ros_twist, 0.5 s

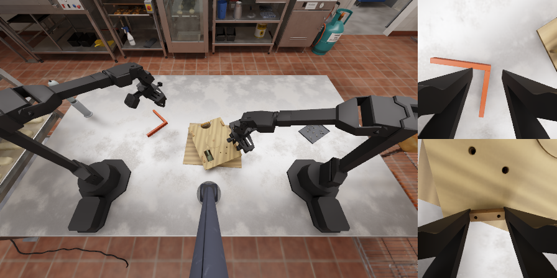R 215 -135 811, 0 0 -100, 92 39 0, 33. L 398 237 905, 14 -11 -98, -64 -77 -1, 30. Head 0 60. Camera -93 0 1412, 50 0 -87, 0 -100 0

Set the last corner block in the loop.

right_twist: {linear: {x: 0.002, y: 0.002, z: 0.007}, angular: {x: 0.00, y: 0.00, z: 0.00}}
right_gripper: {position: 0.023}
left_twist: {linear: {x: 0.000, y: 0.000, z: 0.000}, angular: {x: 0.00, y: 0.00, z: 0.00}}
left_gripper: {position: 0.030}
head: {pan: 0.00, tilt: 0.00}
